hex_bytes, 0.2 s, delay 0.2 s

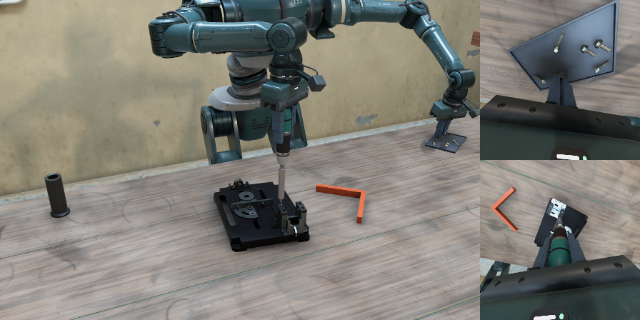R 92 398 901, 0 100 0, -61 0 -79, 30. L 683 638 1447, -6 98 19, -95 0 -31, 4. Base. Camera 655, 0 45 89, 100 0 0

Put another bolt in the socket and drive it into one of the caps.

7ED7EF7FD7FE7F8801FFF800800800800800800FF6800800800
